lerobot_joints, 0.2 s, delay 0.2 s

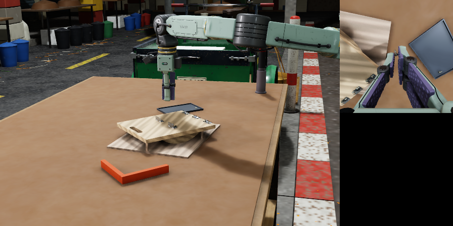R joints -37 100 94 77 79 88 -43, 833 -10 84, 1 0 -100, 7 -100 0, 6. Torso joints 612. Base. Camera 386 1511 483, 27 -92 -28, -96 -27 -2
{"j1.pos": -37.4, "j2.pos": 100.4, "j3.pos": 94.1, "j4.pos": 76.6, "j5.pos": 79.0, "j6.pos": 88.2, "j7.pos": -42.7, "grip.pos": 5, "t1.pos": 611.6, "forward.pos": 0.0, "left.pos": 0.0, "turn_left.pos": 0.0}

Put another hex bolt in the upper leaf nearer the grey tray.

{"j1.pos": -43.1, "j2.pos": 101.6, "j3.pos": 95.6, "j4.pos": 77.2, "j5.pos": 77.4, "j6.pos": 87.4, "j7.pos": -66.7, "grip.pos": 5, "t1.pos": 611.6, "forward.pos": 0.0, "left.pos": 0.0, "turn_left.pos": 0.0}
